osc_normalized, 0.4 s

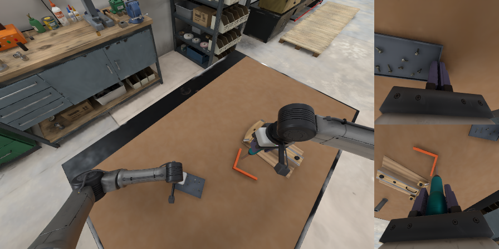R 388 -270 305, 0 0 -100, -1 100 0, 34. L 314 52 16, 0 0 -100, 32 95 0, 3. Base. Head 0 60. Camera 226 -1 746, 50 0 -87, 0 -100 0

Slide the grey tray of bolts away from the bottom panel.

[0.000, 0.000, 0.000, 0.000, 0.000, 0.000, 1.00, 0.053, 0.125, -0.007, 0.000, 0.000, 0.000, 0.99, 0.000, 0.000, 0.000, 0.000, 0.000]
